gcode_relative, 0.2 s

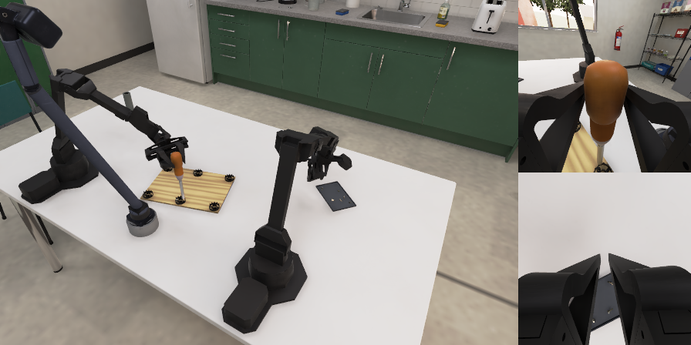R 465 -411 825, 0 26 -97, 90 42 11, 9. L 152 -58 957, -40 -91 -13, -92 40 0, 37. Camera -491 -757 1633, 68 40 -62, 52 -86 0

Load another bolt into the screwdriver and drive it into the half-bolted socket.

T1 G91 G1 X1.3 Y-46.2 Z0.5 A-6.0 B0.0 C-1.3 S9.5
T2 G91 G1 X-0.1 Y0.2 Z-0.3 A0.0 B0.0 C0.0 S32.4
